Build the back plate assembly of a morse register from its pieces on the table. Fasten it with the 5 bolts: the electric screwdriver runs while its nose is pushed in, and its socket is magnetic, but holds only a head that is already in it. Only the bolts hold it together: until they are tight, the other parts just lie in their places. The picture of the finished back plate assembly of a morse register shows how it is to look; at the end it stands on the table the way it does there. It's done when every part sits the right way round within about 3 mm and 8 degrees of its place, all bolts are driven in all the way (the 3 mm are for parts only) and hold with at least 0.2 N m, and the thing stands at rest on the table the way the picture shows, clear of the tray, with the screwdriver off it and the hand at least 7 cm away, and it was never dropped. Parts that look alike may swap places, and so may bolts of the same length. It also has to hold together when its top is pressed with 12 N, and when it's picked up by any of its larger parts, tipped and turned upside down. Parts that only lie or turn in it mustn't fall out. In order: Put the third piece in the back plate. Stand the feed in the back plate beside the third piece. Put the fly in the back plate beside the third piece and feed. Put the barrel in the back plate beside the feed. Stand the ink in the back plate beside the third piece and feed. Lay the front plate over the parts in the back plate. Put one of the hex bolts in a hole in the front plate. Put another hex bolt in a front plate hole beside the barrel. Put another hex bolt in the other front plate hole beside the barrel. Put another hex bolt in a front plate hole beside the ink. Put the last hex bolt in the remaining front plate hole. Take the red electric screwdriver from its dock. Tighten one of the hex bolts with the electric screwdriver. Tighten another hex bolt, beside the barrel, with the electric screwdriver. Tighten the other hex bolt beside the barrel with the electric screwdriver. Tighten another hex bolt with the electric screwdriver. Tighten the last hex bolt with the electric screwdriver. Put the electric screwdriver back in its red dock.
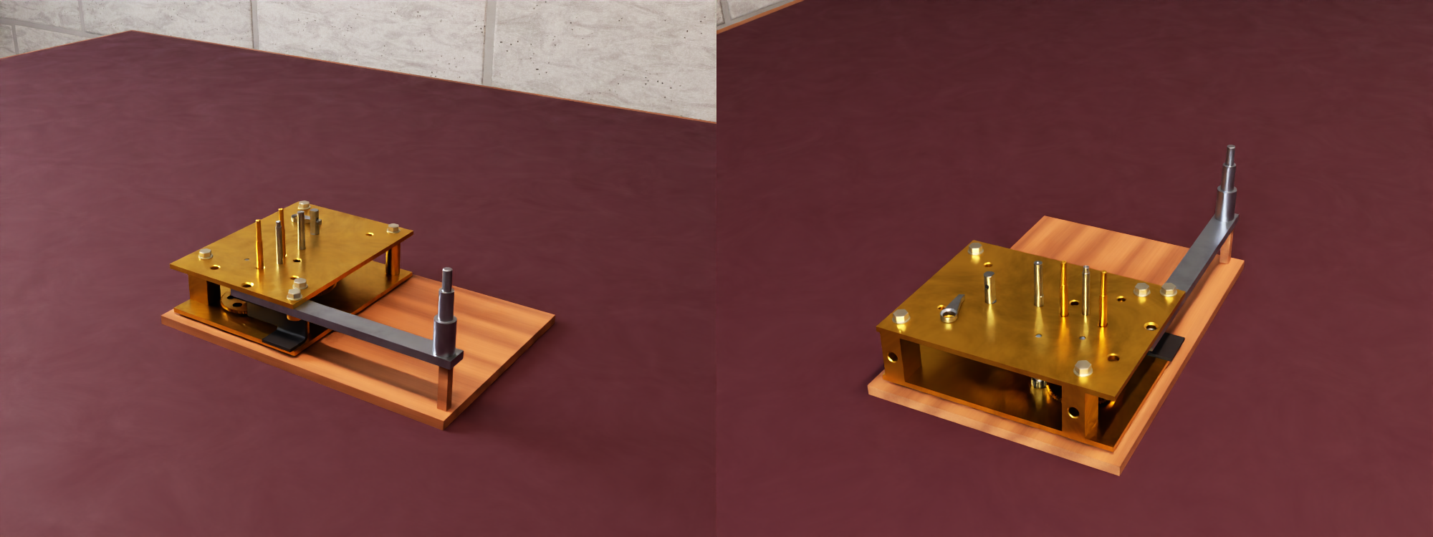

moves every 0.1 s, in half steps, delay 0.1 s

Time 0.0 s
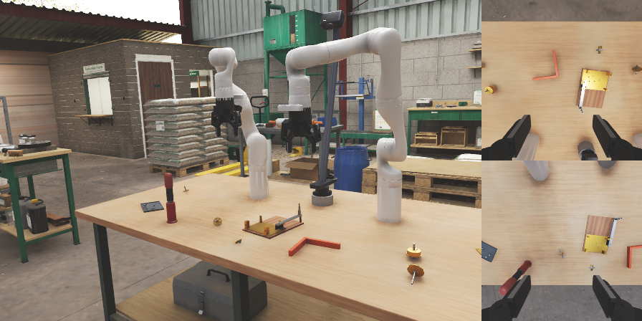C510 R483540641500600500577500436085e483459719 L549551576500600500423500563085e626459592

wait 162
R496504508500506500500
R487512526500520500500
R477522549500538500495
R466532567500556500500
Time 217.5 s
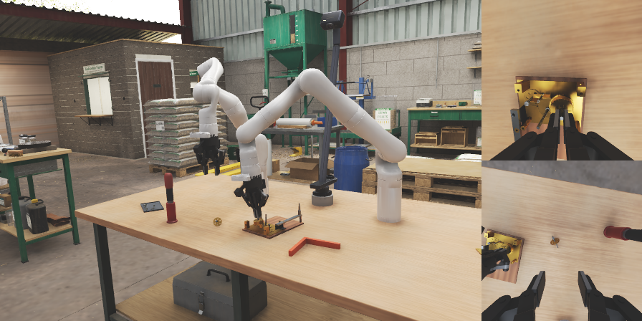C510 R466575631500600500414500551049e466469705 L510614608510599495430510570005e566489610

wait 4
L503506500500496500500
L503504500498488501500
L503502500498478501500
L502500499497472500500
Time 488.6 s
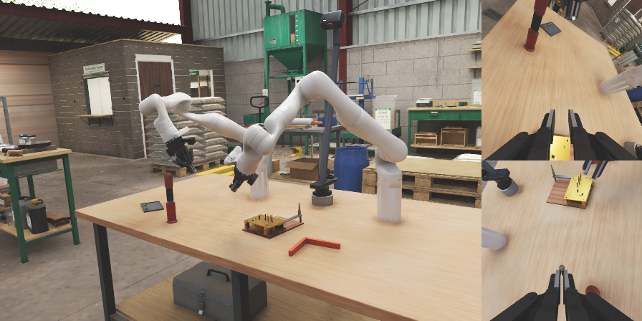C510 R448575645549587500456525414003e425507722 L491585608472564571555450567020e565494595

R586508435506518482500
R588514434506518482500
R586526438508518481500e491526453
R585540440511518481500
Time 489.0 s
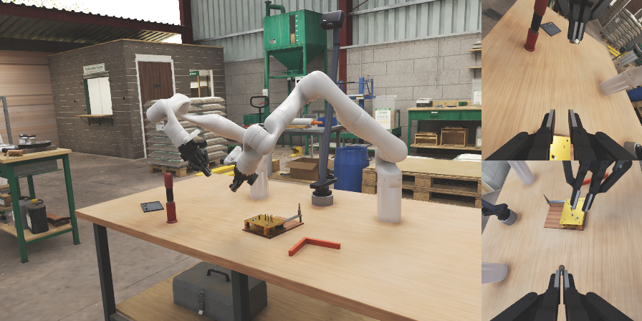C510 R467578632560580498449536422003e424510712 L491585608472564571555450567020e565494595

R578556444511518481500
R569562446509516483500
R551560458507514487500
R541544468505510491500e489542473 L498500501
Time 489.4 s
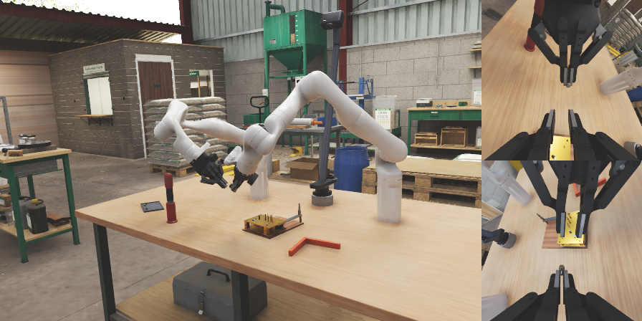C510 R481589621569573497446548431003e422518701 L491585608472564571555450567020e565494595

R519524482
R508510494500502497500
hold
hold
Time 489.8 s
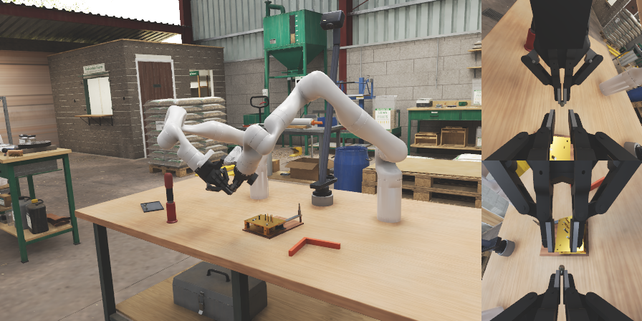C510 R484593619570571496445551433003e421522699 L490585608472564571555450567020e565494595

hold
hold
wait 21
L500502503501500502503
L500512510503498500500
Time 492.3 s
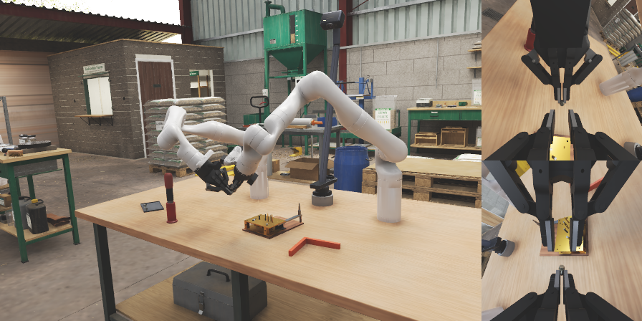C510 R484593619570571496445550433003e421522699 L490585608472564571555450567020e565494595

L498522517503496500497
L493526523501496502500
L491522525
L494516518501498502500
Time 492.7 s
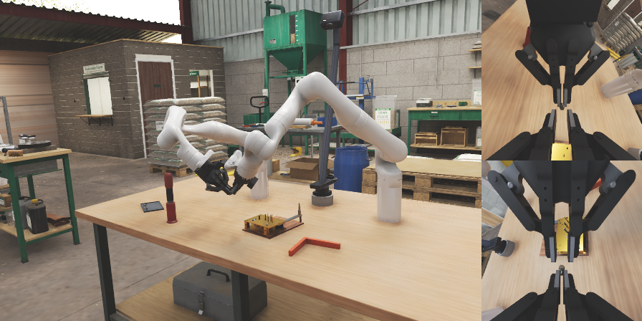C510 R484593619570571496445550433003e421522699 L489590612469563571554450567017e564495596

L497508510
L500502503
hold
L500500500500500500483
hold
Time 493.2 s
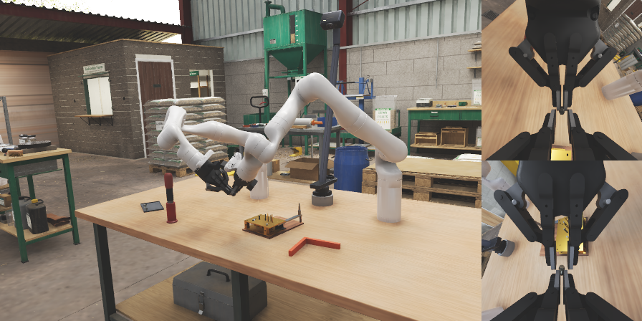C510 R484593619570571496445550433003e421522699 L489591613469562572554449567017e563495597

hold
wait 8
R500500500500500500505
hold
hold
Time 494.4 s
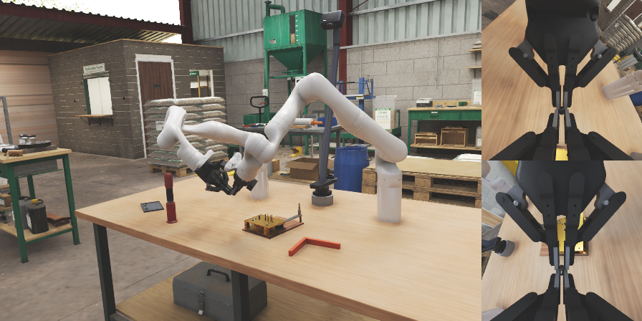C510 R484593619570571496445550433003e421522699 L489591613469562572554449567007e563495596

hold
R494494499
R477478503
R465468504
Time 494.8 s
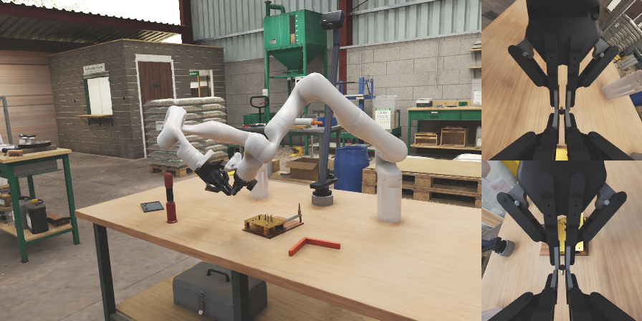C510 R483592619570571496445551433011e421522699 L489591613469562572554449567007e563495596

R474478503
hold
hold
hold
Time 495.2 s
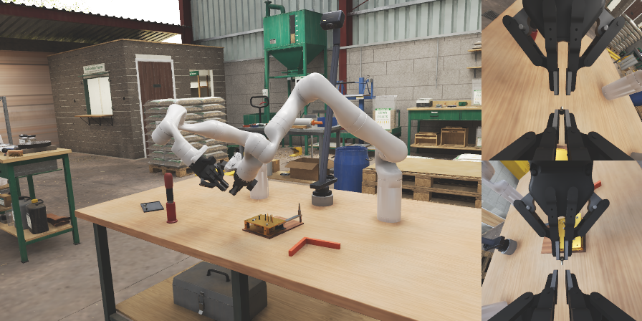C510 R479588619570571496445550433011e421520700 L489591613469562572554449567007e563495596

hold
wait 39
R498484501506508501500 L504504499490502497500
R494462502517518505500 L510514497477502490500
R479444509529532508500 L519522492460500481500
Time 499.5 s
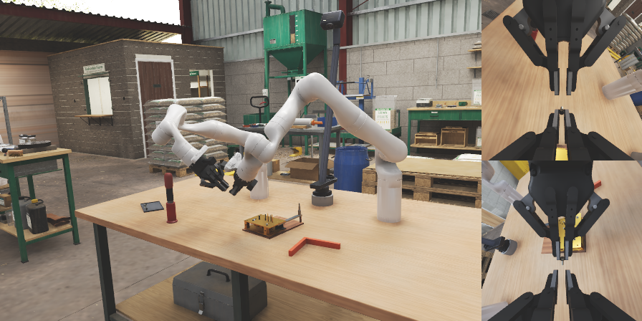C510 R479586620570571495442552437011e423516701 L490592613470566569554451569007e564494600

R464442518537544509500 L530534484443500473500
R443456535541552511500 L536536482435500472500e509476631
R432474549543554509503 L538536480431500470500
R419492559543556509500 L535540480435500472500
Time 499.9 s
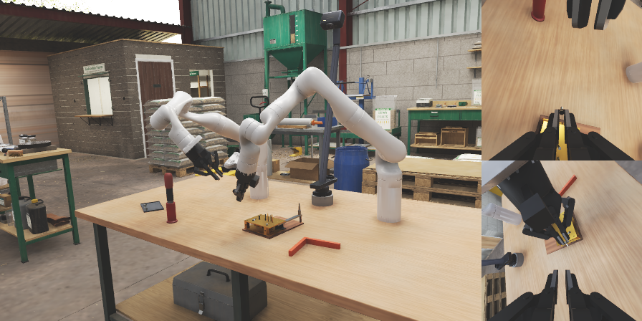C510 R470576625563578494424560475011e431501707 L496599610484591539547472584007e565489623

R412500559541556511500e523458538 L531548481439500474500
R413500558540556512500 L523550484457500481500
R413500561539556510496 L508540494477502490500
R414496562539556510500 L501526494
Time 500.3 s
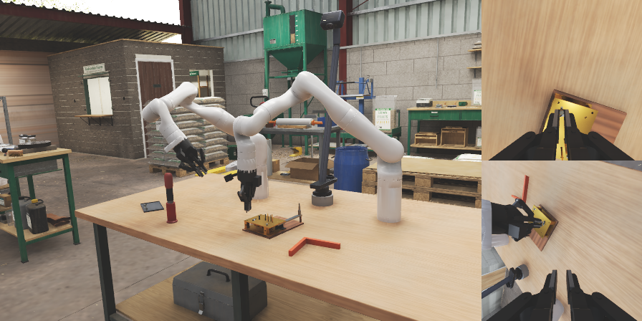C510 R452575637554584494420554525014e436492715 L502608607499600504544497590007e563495641

R413498564537558512500e520474520
R415498560534560511505
R412500559533560510500 L500502500
R413502558531560511500
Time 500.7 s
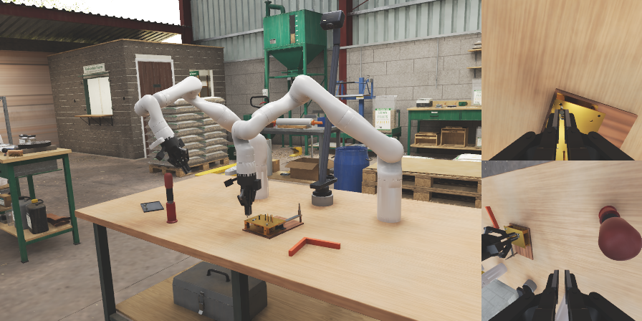C510 R434575650546589495438537569009e440487719 L501611607500600502545498589007e562496641

R412502559530562512500
R410502561530562512500
R409500562527562512500e501498504
R412498559526562513500
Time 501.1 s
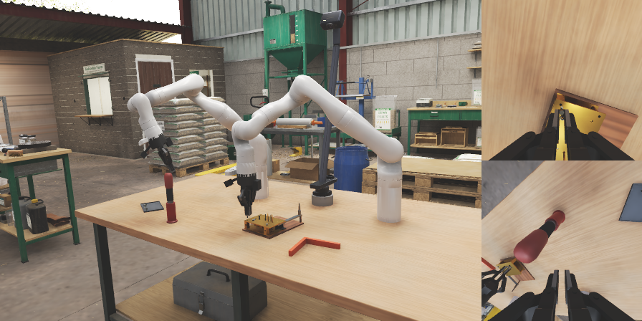C510 R417575661538592495469517594009e441485719 L501611607500600502545498589007e562496641

R411498562524564511500
R413500558521566511500
R416508556520566512500
R426520548518566514500e491508505
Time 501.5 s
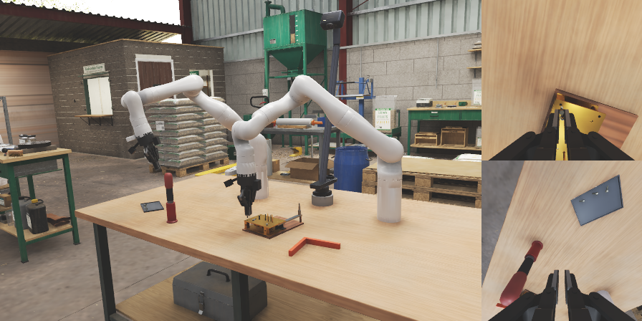C510 R396575675527596496521498598009e440486720 L501611607500600502545498589007e562496641

R435530541517566512500
R448548534514566512500e500500490
R460564527513566513503e511490469
R474578515511568514503e517486451
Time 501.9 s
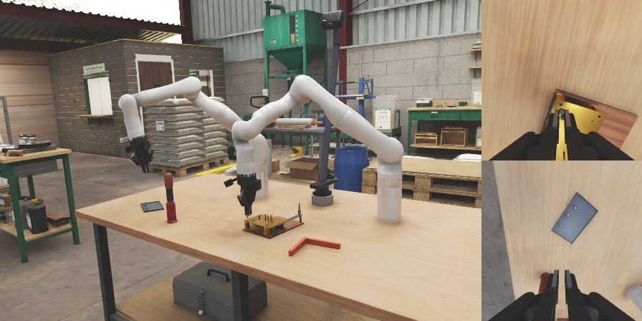C510 R384583684517598496565491575009e440487718 L501611607500600502545498589007e562496641

R481590508510568513503e519490437
R488600504508568514497e515500425
R491606505508568514500e511508417
R494592505507560515500
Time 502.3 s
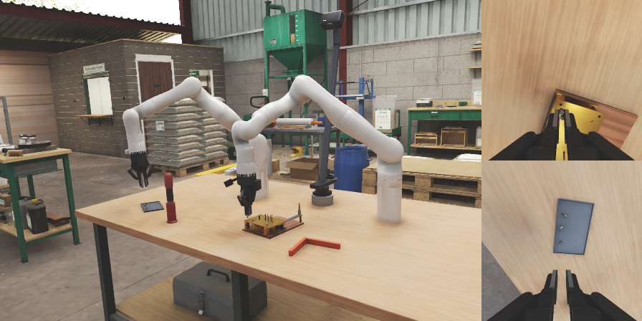C510 R380602686508600498594494534013e442488703 L501611607500600502545498589007e562496641

R497574505506548511500e503514449
R498542501503530508500
R500520497
hold
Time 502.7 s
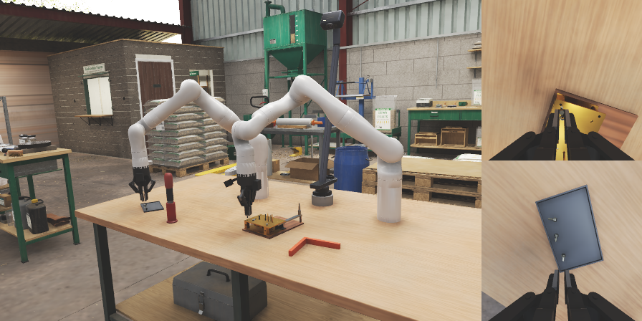C510 R379615687501600500600499504008e442490696 L501611607500600502545498589007e562496641

R502500499501500502500
hold
hold
hold
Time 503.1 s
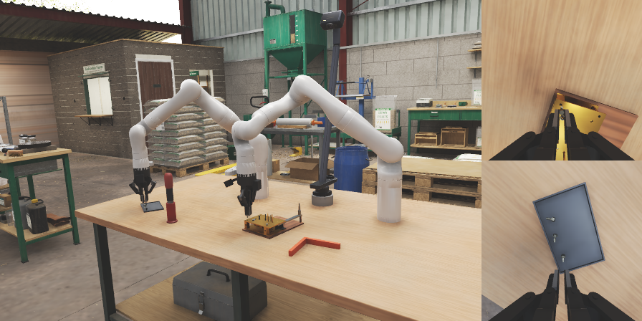C510 R379616687500600500600500504008e442490696 L501611607500600502545498589007e562496641

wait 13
L500502500
L500508500
L500510500
L502510499
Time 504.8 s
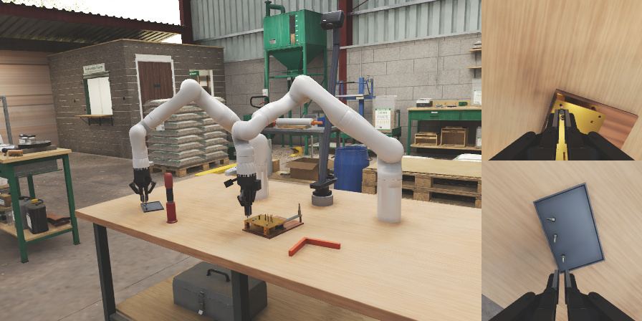C510 R379616687500600500600500504008e442490696 L501612607500600502545498589007e561497641

L499504498
L500504500
L498504501
hold
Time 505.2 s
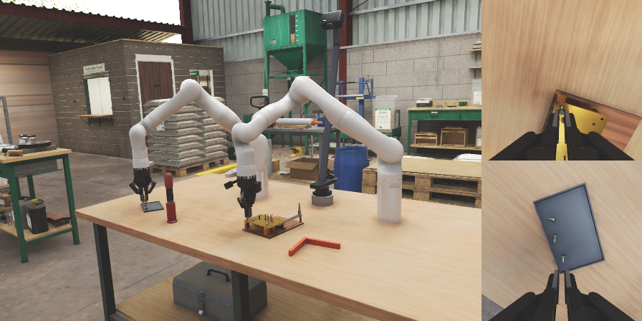C510 R379616687500600500600500504008e442490696 L501613606500600503545498589007e561497641

L500504500
L500504500
L500506500
L500508500
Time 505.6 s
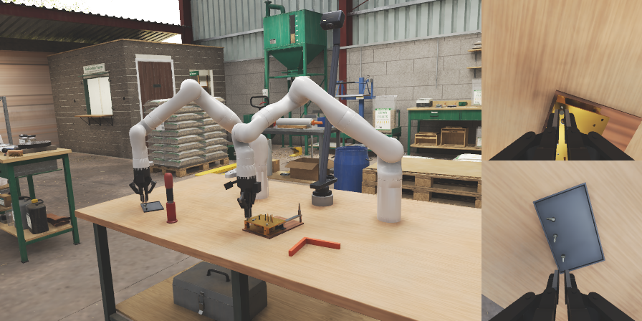C510 R379616687500600500600500504008e442490696 L501613607500600503545498589007e561498641

L499510498
L500500500
hold
hold
